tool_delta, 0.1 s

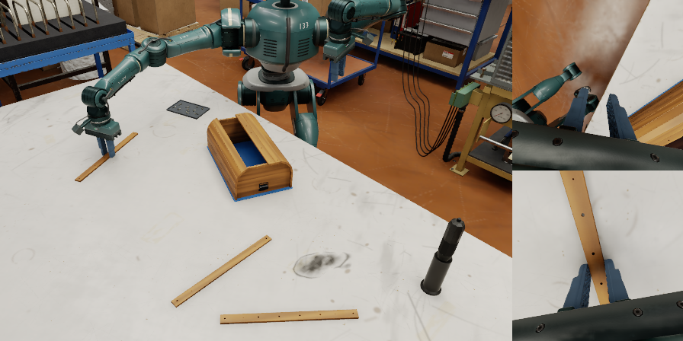R -491 813 1172, 0 100 0, -93 0 38, 21. L 266 548 1236, 10 99 12, -62 16 -77, 27. Base. Camera 1586, 1 60 80, 100 -1 0

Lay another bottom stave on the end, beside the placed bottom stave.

R500500496500500500499 B500500500
